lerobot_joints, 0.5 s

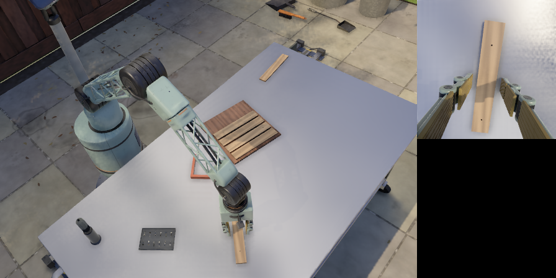R joints 64 49 85 0 45 44, 422 -794 29, 0 0 -100, -95 30 0, 64. Torso joints 10. Base. Camera 230 -1376 1404, 14 61 -78, 93 -35 -10
{"j1.pos": 63.8, "j2.pos": 49.4, "j3.pos": 85.5, "j4.pos": 0.3, "j5.pos": 45.5, "j6.pos": 44.0, "grip.pos": 37, "t1.pos": 10.1, "forward.pos": 0.0, "left.pos": 0.0, "turn_left.pos": 0.0}

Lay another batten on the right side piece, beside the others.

{"j1.pos": 63.7, "j2.pos": 49.3, "j3.pos": 85.7, "j4.pos": 0.2, "j5.pos": 45.1, "j6.pos": 44.1, "grip.pos": 14, "t1.pos": 10.1, "forward.pos": 0.2, "left.pos": 0.1, "turn_left.pos": 0.0}
